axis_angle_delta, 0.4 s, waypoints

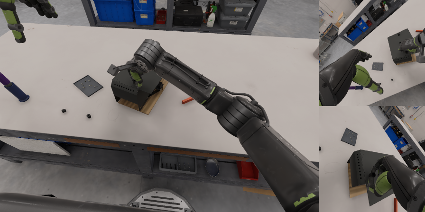R 527 153 164, 3 2 -100, 81 58 3, 5, tips 17 33 106, 18 59 108, 6 45 63, -10 43 56, -22 42 51. L 416 323 440, 0 0 -100, -100 0 0, 96, tips 15 12 123, 21 -106 124, 4 -106 125, -13 -107 122, -28 -104 102. Base. Head 6 53. Camera 96 11 595, 60 6 -80, 11 -99 0

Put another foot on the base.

right position: 0.0 0.1 -0.4; gripper: 0.0; thumb: 0.0 0.3 -0.3; index: 0.1 -0.6 -0.3; middle: 0.0 -0.1 0.1; ring: 0.0 0.0 0.0; little: 0.1 -0.1 0.0
left position: 0.0 0.0 0.0
base: 0.0 0.0 0.0
